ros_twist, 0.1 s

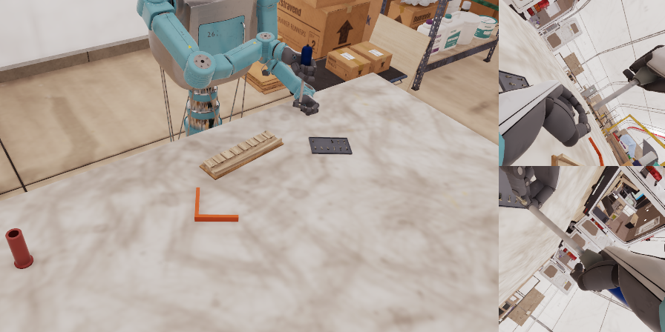R 537 92 287, 93 -35 -4, 35 94 -2, 0, tips 37 64 102, 19 34 73, 5 33 72. L 485 108 128, 21 -95 24, -98 -22 -2, 0, tips 18 -40 106, 19 -52 108, 6 -43 70. Base. Camera 1548 -922 1060, -61 47 -64, 57 82 6

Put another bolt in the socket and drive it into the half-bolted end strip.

right_twist: {linear: {x: 0.000, y: 0.000, z: 0.000}, angular: {x: 0.00, y: 0.00, z: 0.00}}
right_gripper: {position: 0.000}
right_thumb: {thumb_x: 0.000, thumb_y: 0.000, thumb_z: 0.000}
right_index: {index_x: 0.000, index_y: 0.000, index_z: 0.000}
right_middle: {middle_x: 0.014, middle_y: 0.000, middle_z: -0.010}
left_twist: {linear: {x: -0.005, y: 0.003, z: 0.015}, angular: {x: 0.00, y: 0.00, z: 0.14}}
left_gripper: {position: 0.000}
left_thumb: {thumb_x: 0.000, thumb_y: 0.000, thumb_z: 0.000}
left_index: {index_x: 0.000, index_y: 0.000, index_z: 0.000}
left_middle: {middle_x: 0.000, middle_y: 0.000, middle_z: 0.000}
cmd_vel: {linear: {x: 0.000, y: 0.000}, angular: {z: 0.00}}
